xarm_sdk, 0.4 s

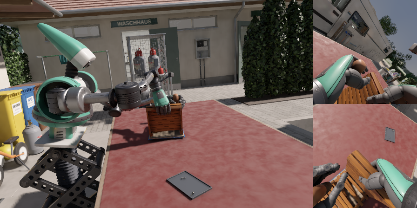R 547 -9 164, 16 45 -88, 16 -89 -43, 0, tips 24 43 122, 21 57 122, 4 47 125, -11 46 119, -28 51 108. L 617 19 205, -13 -99 -9, -99 13 -6, 16, tips 15 -31 124, 21 -62 125, 4 -62 125, -13 -63 121, -28 -66 109. Base. Camera 358 -1144 481, 12 97 -22, 99 -14 -9
right.set_servo_cartesian([546.9, -9.0, 164.3, -153.9, -12.2, 4.3])
right.set_gripper_position(0)
right.move_thumb(24.0, 43.3, 122.5)
right.move_index(20.5, 57.2, 121.7)
right.move_middle(3.6, 47.2, 124.7)
right.move_ring(-11.3, 45.8, 119.1)
right.move_little(-27.5, 51.3, 108.3)
left.set_servo_cartesian([617.5, 18.7, 205.1, -143.1, -83.9, -134.5])
left.set_gripper_position(143)
left.move_thumb(15.2, -30.9, 124.4)
left.move_index(20.7, -62.0, 125.1)
left.move_middle(4.3, -62.1, 125.3)
left.move_ring(-12.6, -62.8, 121.4)
left.move_little(-27.6, -65.7, 109.5)
base.move(0.0, 0.0, 0.0)

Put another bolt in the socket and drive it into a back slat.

right.set_servo_cartesian([547.2, -8.3, 165.2, -155.1, -12.2, 4.7])
right.move_thumb(21.6, 80.6, 98.1)
right.move_index(20.2, 42.9, 116.5)
right.move_middle(5.6, 34.6, 117.7)
right.move_ring(-11.3, 45.6, 119.0)
right.move_little(-27.6, 51.3, 108.2)
left.set_servo_cartesian([614.8, 14.4, 203.9, -147.2, -83.2, -130.5])
left.set_gripper_position(138)
left.move_thumb(14.9, -31.4, 124.1)
left.move_index(20.7, -61.8, 125.5)
left.move_middle(4.3, -62.2, 125.4)
left.move_ring(-11.7, -62.8, 121.3)
left.move_little(-27.3, -65.8, 109.4)
base.move(-0.1, 0.0, 0.0)
